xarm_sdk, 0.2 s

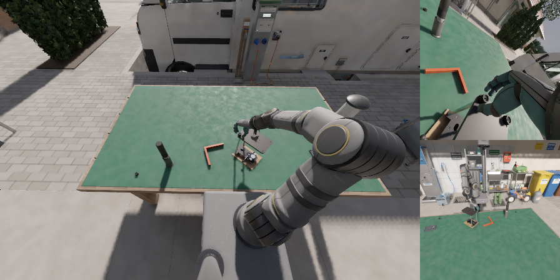R 464 11 207, 2 2 -100, 71 70 3, 28, tips 12 19 105, 20 59 105, 6 59 105. Base. Head 1 55. Camera 12 160 785, 58 1 -82, 2 -100 0
arm.set_servo_cartesian([463.6, 11.2, 207.4, 178.4, 0.2, 134.5])
arm.set_gripper_position(293)
arm.move_thumb(12.3, 18.7, 105.0)
arm.move_index(20.2, 59.2, 105.0)
arm.move_middle(5.6, 59.0, 105.4)
base.move(0.0, 0.0, 0.0)
head.move(1.1, 54.9)

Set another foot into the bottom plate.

arm.set_servo_cartesian([463.4, 10.8, 207.8, 178.4, 0.2, 134.5])
arm.set_gripper_position(302)
arm.move_thumb(12.5, 17.9, 105.0)
arm.move_index(20.3, 59.7, 105.4)
arm.move_middle(5.6, 60.0, 105.2)
